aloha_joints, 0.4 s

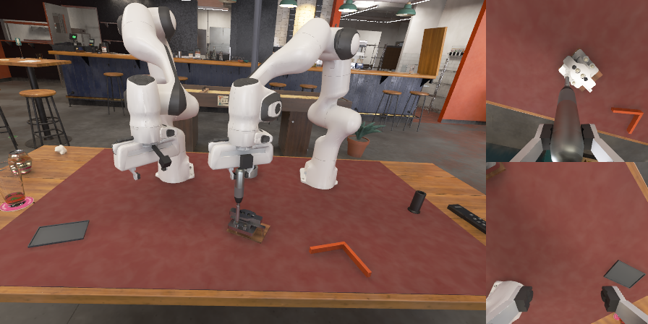R joints 38 -23 -38 157 -20 44 -28, 440 -343 221, 0 0 -100, 71 -71 0, 80. L joints 57 12 -11 118 3 49 -116, 461 -60 233, 0 0 -100, -34 94 0, 32. Camera 1167 -93 597, -91 5 -41, 3 100 6
[0.999, 0.213, -0.196, 2.068, 0.051, 0.862, -2.016, 0.39, 0.659, -0.408, -0.655, 2.738, -0.355, 0.765, -0.482, 0.99]

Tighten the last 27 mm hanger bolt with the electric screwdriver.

[0.995, 0.221, -0.195, 2.072, 0.056, 0.852, -2.021, 0.00, 0.659, -0.408, -0.655, 2.738, -0.355, 0.766, -0.482, 0.99]
